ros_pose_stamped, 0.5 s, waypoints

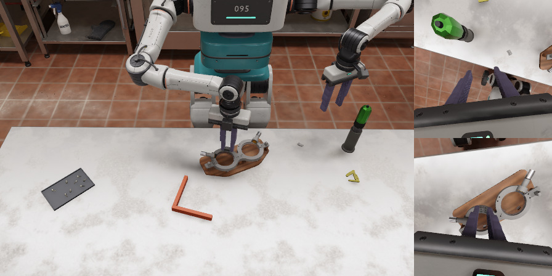R 454 -47 61, 2 1 -100, 28 96 1, 20. L 338 324 148, 0 0 -100, 40 -91 0, 57. Base. Camera 1245 -138 984, -67 2 -74, 2 100 0
right_pose: {position: {x: 0.4538, y: -0.0470, z: 0.0610}, orientation: {x: 0.141, y: 0.990, z: 0.006, w: 0.009}}
right_gripper: {position: 0.0204}
left_pose: {position: {x: 0.3376, y: 0.3243, z: 0.1480}, orientation: {x: 0.978, y: 0.207, z: 0.002, w: 0.000}}
left_gripper: {position: 0.0565}
base: {forward: 0.0000, left: 0.0000, turn_left: 0.000}

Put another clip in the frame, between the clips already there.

right_pose: {position: {x: 0.4538, y: -0.0474, z: 0.0526}, orientation: {x: 0.142, y: 0.990, z: 0.006, w: 0.009}}
right_gripper: {position: 0.0174}
left_pose: {position: {x: 0.3376, y: 0.3243, z: 0.1480}, orientation: {x: 0.979, y: 0.206, z: 0.001, w: 0.001}}
base: {forward: -0.0001, left: 0.0000, turn_left: 0.000}
